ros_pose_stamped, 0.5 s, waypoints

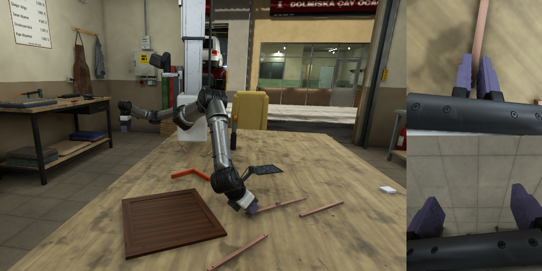R 491 -197 841, 0 0 -100, 0 100 0, 94. L -231 747 788, -61 -31 -73, -45 89 0, 12. Base. Camera -39 1477 1235, -2 -97 -25, -100 1 2
right_pose: {position: {x: 0.4911, y: -0.1974, z: 0.8414}, orientation: {x: 0.001, y: -1.000, z: 0.001, w: 0.001}}
right_gripper: {position: 0.0940}
left_pose: {position: {x: -0.2310, y: 0.7470, z: 0.7877}, orientation: {x: 0.217, y: -0.905, z: 0.086, w: 0.355}}
left_gripper: {position: 0.0116}
base: {forward: 0.0000, left: 0.0000, turn_left: 0.000}

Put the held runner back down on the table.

left_pose: {position: {x: -0.2311, y: 0.7471, z: 0.7793}, orientation: {x: 0.217, y: -0.905, z: 0.086, w: 0.355}}
left_gripper: {position: 0.0088}
base: {forward: 0.0003, left: 0.0000, turn_left: 0.000}
